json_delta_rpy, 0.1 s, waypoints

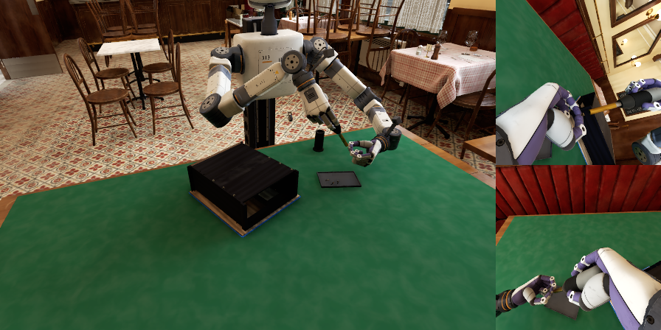R 614 7 1032, -3 60 -80, 94 -27 -23, 26, tips 15 23 124, 24 62 125, 6 65 125, -11 43 56, -22 41 51. L 605 88 902, -31 -94 13, -92 33 23, 0, tips 18 -38 106, 19 -51 107, 6 -45 64, -10 -42 58, -22 -41 52. Base. Camera 1361 -492 1441, -80 22 -55, 29 96 -4

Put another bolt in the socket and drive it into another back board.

{"right": {"position": {"x": -0.2, "y": -0.5, "z": 0.4}, "rotation": {"roll": 0.0, "pitch": 2.8, "yaw": -4.2}, "grip": 0.12, "thumb": {"thumb_x": 2.5, "thumb_y": 23.9, "thumb_z": -7.0}, "index": {"index_x": -2.7, "index_y": -12.3, "index_z": -4.2}, "middle": {"middle_x": -0.4, "middle_y": -12.9, "middle_z": -5.8}, "ring": {"ring_x": -0.2, "ring_y": 0.3, "ring_z": -0.3}, "little": {"little_x": 0.8, "little_y": -1.1, "little_z": 1.1}}, "left": {"position": {"x": 2.5, "y": -7.9, "z": 7.3}, "rotation": {"roll": -1.9, "pitch": -3.6, "yaw": 1.6}, "thumb": {"thumb_x": 0.0, "thumb_y": -2.1, "thumb_z": -0.9}, "index": {"index_x": 0.4, "index_y": 3.6, "index_z": -2.1}, "middle": {"middle_x": 0.0, "middle_y": -0.1, "middle_z": 0.0}, "ring": {"ring_x": -0.1, "ring_y": -0.1, "ring_z": -0.3}, "little": {"little_x": 0.5, "little_y": 0.8, "little_z": 0.8}}, "base": {"forward": 0.0, "left": -0.3, "turn_left": 0.0}}
